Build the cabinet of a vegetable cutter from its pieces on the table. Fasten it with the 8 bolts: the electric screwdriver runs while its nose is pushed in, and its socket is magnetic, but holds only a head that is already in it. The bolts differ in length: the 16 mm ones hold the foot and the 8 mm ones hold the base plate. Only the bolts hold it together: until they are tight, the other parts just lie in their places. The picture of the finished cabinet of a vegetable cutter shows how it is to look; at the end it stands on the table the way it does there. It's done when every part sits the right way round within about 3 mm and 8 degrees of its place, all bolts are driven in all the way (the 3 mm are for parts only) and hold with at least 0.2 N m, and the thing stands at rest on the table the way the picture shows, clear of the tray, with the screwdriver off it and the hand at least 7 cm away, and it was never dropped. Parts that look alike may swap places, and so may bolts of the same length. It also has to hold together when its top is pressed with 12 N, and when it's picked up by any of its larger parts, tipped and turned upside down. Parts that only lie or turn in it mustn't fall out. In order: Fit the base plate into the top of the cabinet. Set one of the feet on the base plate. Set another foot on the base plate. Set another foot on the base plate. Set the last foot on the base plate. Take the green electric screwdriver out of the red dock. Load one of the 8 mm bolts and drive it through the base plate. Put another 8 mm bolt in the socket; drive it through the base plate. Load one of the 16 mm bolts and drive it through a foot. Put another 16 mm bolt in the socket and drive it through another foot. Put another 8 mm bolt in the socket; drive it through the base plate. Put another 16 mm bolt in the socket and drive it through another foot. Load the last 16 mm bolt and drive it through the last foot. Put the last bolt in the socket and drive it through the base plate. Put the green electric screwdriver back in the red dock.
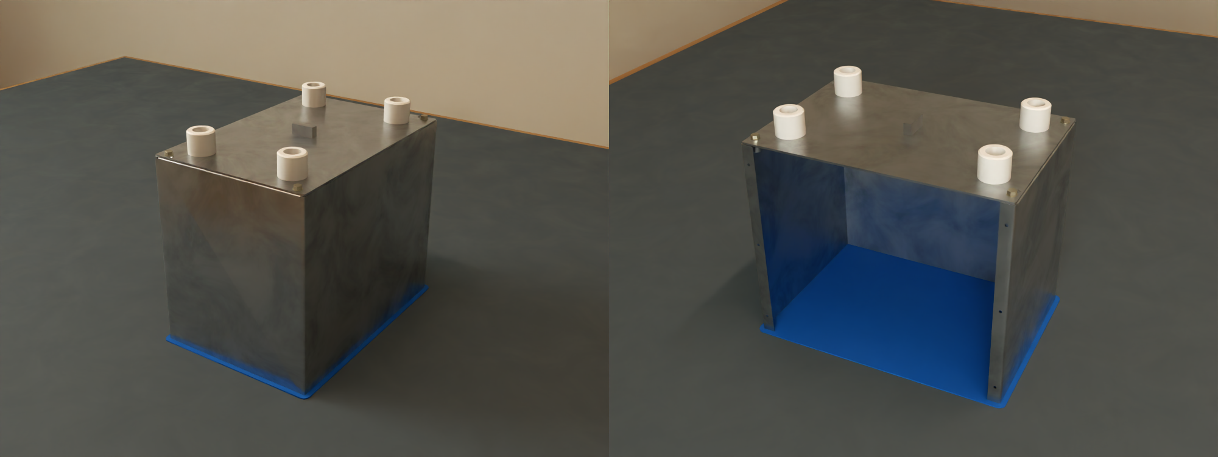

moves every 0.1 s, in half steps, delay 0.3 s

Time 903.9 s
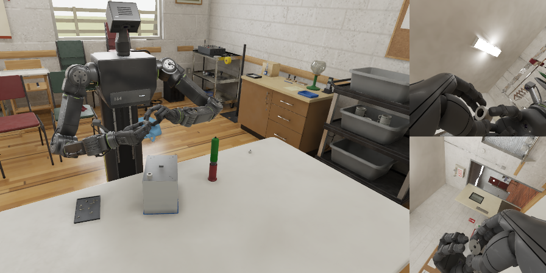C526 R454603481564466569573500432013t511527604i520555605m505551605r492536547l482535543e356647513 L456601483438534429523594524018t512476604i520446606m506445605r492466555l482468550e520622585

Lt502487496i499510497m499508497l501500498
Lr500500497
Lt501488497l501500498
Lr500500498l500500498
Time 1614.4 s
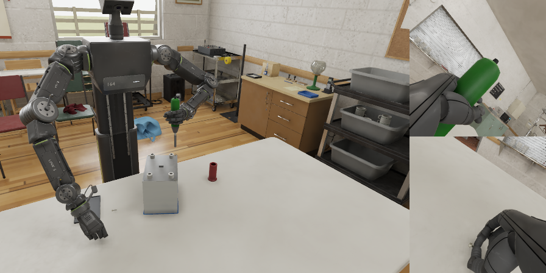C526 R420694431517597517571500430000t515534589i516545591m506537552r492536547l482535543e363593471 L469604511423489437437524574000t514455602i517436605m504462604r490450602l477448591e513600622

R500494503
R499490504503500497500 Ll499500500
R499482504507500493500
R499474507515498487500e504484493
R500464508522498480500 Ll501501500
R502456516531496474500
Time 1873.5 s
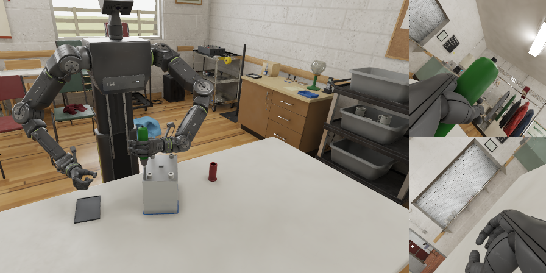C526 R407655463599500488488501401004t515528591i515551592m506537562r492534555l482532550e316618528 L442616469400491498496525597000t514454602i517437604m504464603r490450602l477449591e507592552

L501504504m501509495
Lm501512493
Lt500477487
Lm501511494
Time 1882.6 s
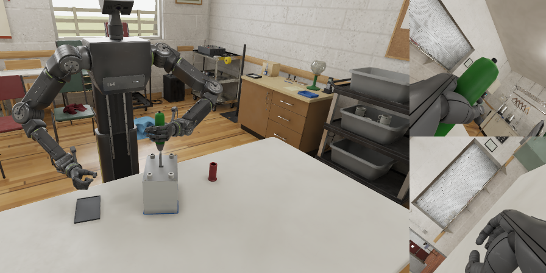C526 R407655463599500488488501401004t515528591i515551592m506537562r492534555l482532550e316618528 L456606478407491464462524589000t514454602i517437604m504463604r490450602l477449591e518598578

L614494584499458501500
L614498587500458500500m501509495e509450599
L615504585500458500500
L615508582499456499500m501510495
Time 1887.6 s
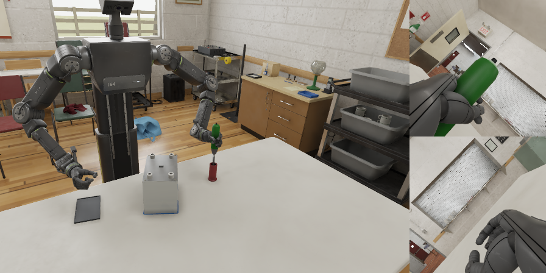C526 R407655463599500488488501401004t515528591i515551592m506537562r492534555l482532550e316618528 L521638522487490401403524511000t514454602i517437604m504463604r490450602l477448591e513602620

L499534501m501510495
L499524501t500477487m501509495
L497520503m501510495
L499514501m501511494
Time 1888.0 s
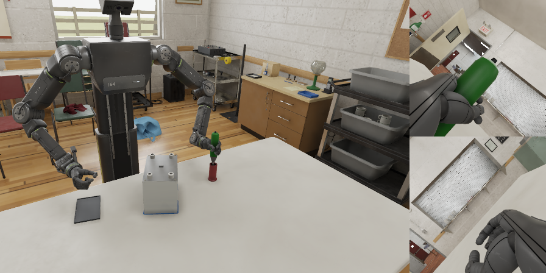C526 R407655463599500488488501401004t515528591i515551592m506537562r492534555l482532550e316618528 L520649522487490401403524511000t514453601i517437604m504463604r490450602l477448591e509608617

L499514501
L499510501m501510495
L499506501t500476486
L499502501
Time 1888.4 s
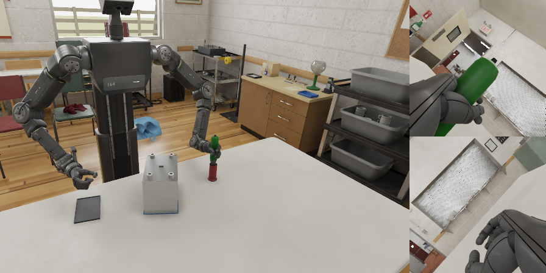C526 R407655463599500488488501401004t515528591i515551592m506537562r492534555l482532550e316618528 L520654522487490401403524511000t513454602i517437604m504463604r490450602l477448591e508611615

Ll500501500
L497500503501500501500
Lt500477487
hold
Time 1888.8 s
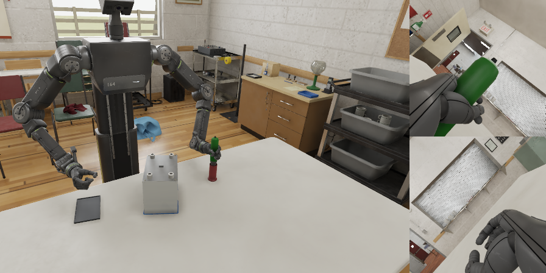C526 R407655463599500488488501401004t515528591i515551592m506537562r492534555l482532550e316618528 L521655522487490401403524511000t514453601i517437604m504463604r490450602l477448591e507612614

hold
hold
Lt500476486
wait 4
Lt500477487
hold
Lm501511494
hold
Lt500476486
Lm501510494
hold
Ll501501500
Lm501511494
hold
Lt500478488m501510495
L497500500500500500500t499489495i500503500m500505498l500501500
Lt500500499i500499500m500500499l499500500
Lt499500500m500499500r500499500l500499500
L499498501t498500500i500498500m499499500r500498500l500498500
Lt498501500i500498500m500498500r500497500l500497500
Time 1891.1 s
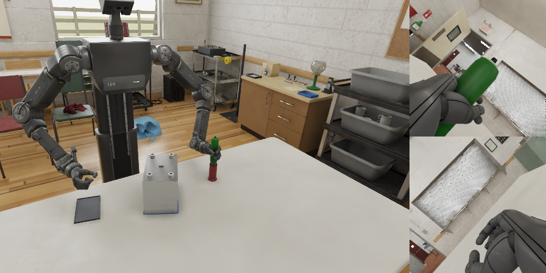C526 R407655463599500488488501401004t515528591i515551592m506537562r492534555l482532550e316618528 L521655522486490401403524511000t514454602i517437604m504463604r490450602l477448591e507612614

Lt499501499i500497500m500497500r500496500l500496500
Lt498517501i500490501m499481503r500491500l499492501
Lt497530501i500484500m499476501r500488500l500485501
Lt497538500i500481500m499470500r500485500l501479499
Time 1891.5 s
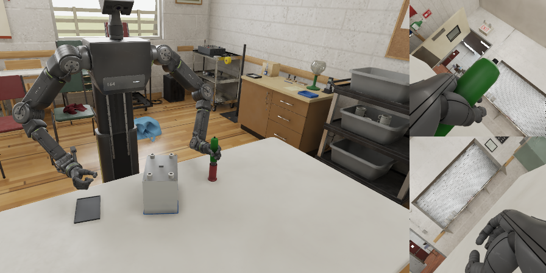C526 R407655463599500488488501401004t515528591i515551592m506537562r492534555l482532550e316618528 L520655522486491401404524511000t515457603i517435604m504461604r490449602l476446591e507612614

Lt499527500i500485498m500478499r500482500l501481498
Lt500519500i500493499m500481500r500482500l501485496
Lt500515501m500484501r500481499l500489495
Lt500514500m500485501r500488499l500493496
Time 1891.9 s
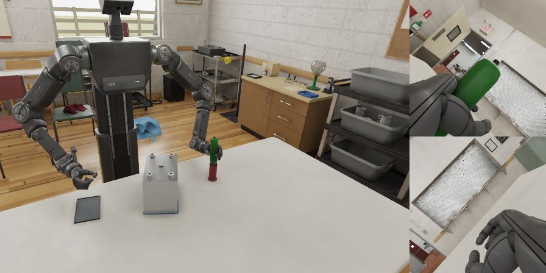C526 R407655463599500488488501401004t515528591i515551592m506537562r492534555l482532550e316618528 L521655522486491401403524511041t513482604i518418605m503438605r490436602l476430592e507612614

Lm500490500r500492500
Li500497499r500496500
hold
hold
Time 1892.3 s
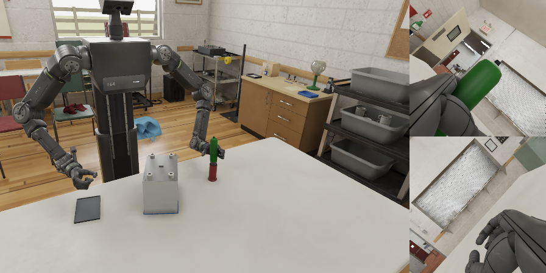C526 R407655463599500488488501401004t515528591i515551592m506537562r492534555l482532550e316618528 L521655522486491401403524511075t512504605i517413605m503418605r490416602l477415588e507612614

hold
hold
hold
hold
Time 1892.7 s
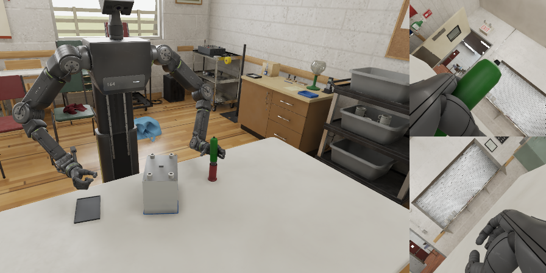C526 R407655463599500488488501401004t515528591i515551592m506537562r492534555l482532550e316618528 L521655522486491401403524511080t512510603i518411604m503410605r490410602l477415587e507612614

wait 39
L499498504
L499498507
L499498518
L500498531
L503498548e493492535
L506500562
L511502575e486488554
L512502588e486484560
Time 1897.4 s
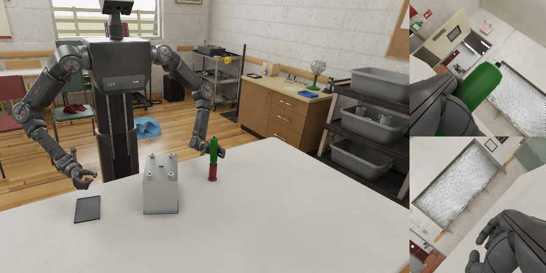C526 R407655463599500488488501401004t515528591i515551592m506537562r492534555l482532550e316618528 L521655524486491401403524511080t512510603i518411604m503410605r490410602l477415587e507611616

L512490593e486476568
L511472595e492460571
L509460582e498454565
L506458562e499456552
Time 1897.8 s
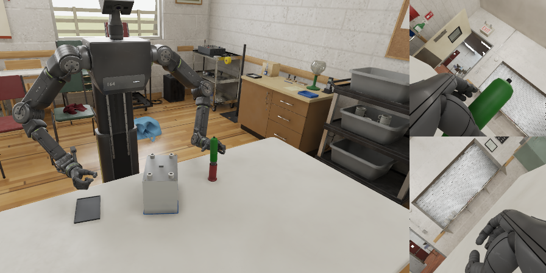C526 R407655463599500488488501401004t515528591i515551592m506537562r492534555l482532550e316618528 L522656536486491401403523511080t512510603i518411604m503410605r490410602l477415587e506609624

L503466537
hold
L500492506
hold
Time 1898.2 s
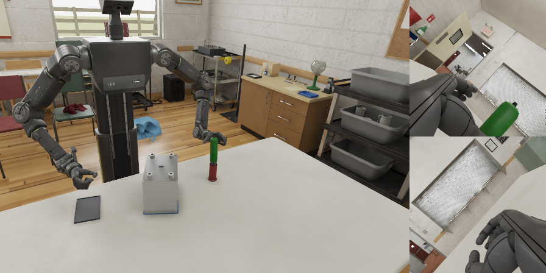C526 R407655463599500488488501401004t515528591i515551592m506537562r492534555l482532550e316618528 L524652549486491401403523511080t512510603i517411604m503410605r490410602l477415587e505602635

hold
hold
hold
hold
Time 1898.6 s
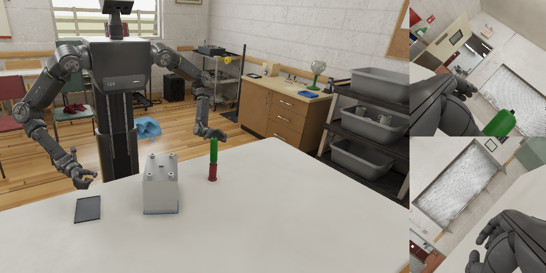C526 R407655463599500488488501401004t515528591i515551592m506537562r492534555l482532550e316618528 L524648552486491401403524511080t512510603i517411604m503410605r490410602l477415587e505600637

hold
hold
hold
hold
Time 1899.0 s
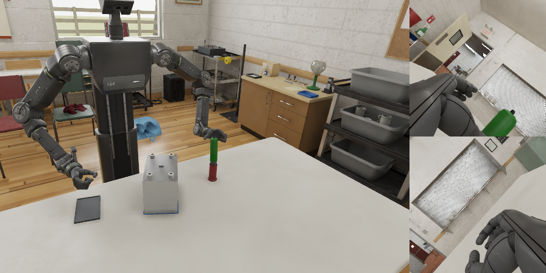C526 R407655463599500488488501401004t515528591i515551592m506537562r492534555l482532550e316618528 L524648552486491401403524511080t512510603i517411604m503410605r490410602l477415587e505600637

hold
hold
hold
hold
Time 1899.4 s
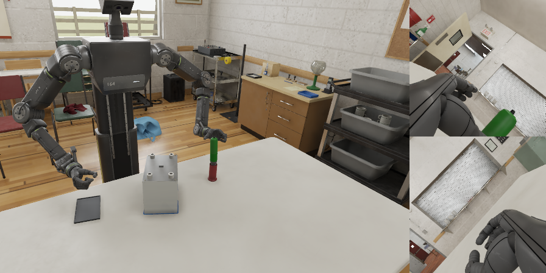C526 R407655463599500488488501401004t515528591i515551592m506537562r492534555l482532550e316618528 L524648552486491401403524511080t512510603i517411604m503410605r490410602l477415587e505600637

done
